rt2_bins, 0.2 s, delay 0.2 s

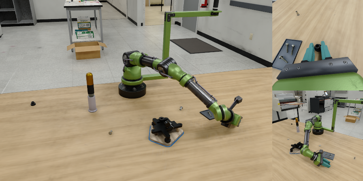R 444 407 778, -42 72 -56, 86 50 0, 25. Camera 1237 -277 1404, -87 21 -45, 24 97 0

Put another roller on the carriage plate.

0 127 127 139 122 125 128 255
